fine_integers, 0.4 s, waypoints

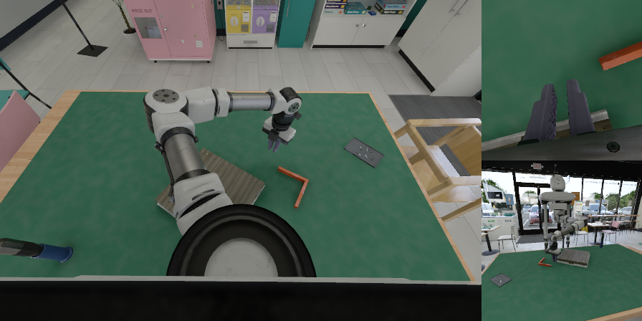R 691 -128 91, -9 8 -99, -64 -77 -1, 13. Base. Camera 239 1 706, 53 0 -85, 1 -100 0
69113,-12760,9058,-29059,10522,1680,1297,0,0,0

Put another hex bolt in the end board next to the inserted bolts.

68913,-28876,8994,-29558,12508,-3125,1297,-1,16,1
